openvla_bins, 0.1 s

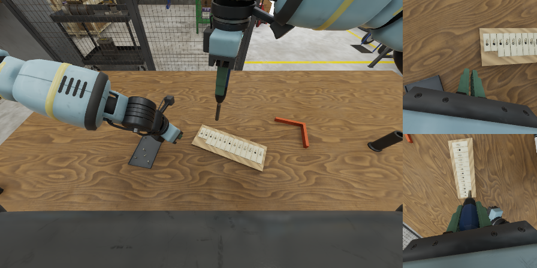R 50 -121 333, 0 58 82, -28 78 -55, 28. L -92 5 524, 29 25 92, 77 52 -38, 6. Base. Head 0 55. Camera 1266, 0 -57 -82

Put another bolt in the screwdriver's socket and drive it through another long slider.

128 128 128 128 128 128 0 116 130 127 119 106 103 21 128 128 128 128 128
